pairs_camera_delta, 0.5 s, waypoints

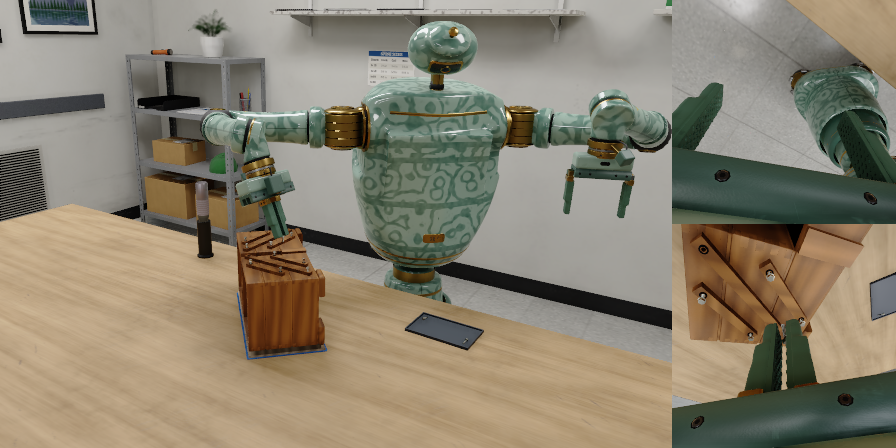R -117 16 1198, 31 95 5, 71 -27 65, 6. L 557 -31 1238, -2 95 32, -98 -8 17, 100. Base. Camera 626, 2 -95 -32

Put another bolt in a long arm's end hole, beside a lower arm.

R: position x=-74 y=+14 z=+28 rotation rx=-9.3 ry=+17.5 rz=-0.4 grip=-6 | L: position x=+1 y=+1 z=-1 rotation rx=+0.0 ry=+0.0 rz=-0.1 | base forward=+0 left=+0 turn_left=+0.0
